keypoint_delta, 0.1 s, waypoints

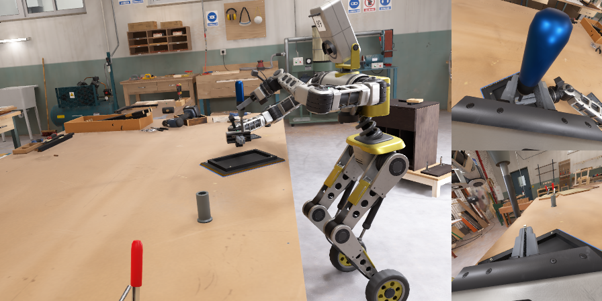R 36 421 1700, 13 0 -99, -99 0 -13, 2. L 44 266 1699, -83 52 19, 22 0 98, 34. Base. Camera 521, -2 26 97, 100 8 0

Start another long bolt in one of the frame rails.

R500498501504503500495503498 L499503496498500492501500512 B500500500
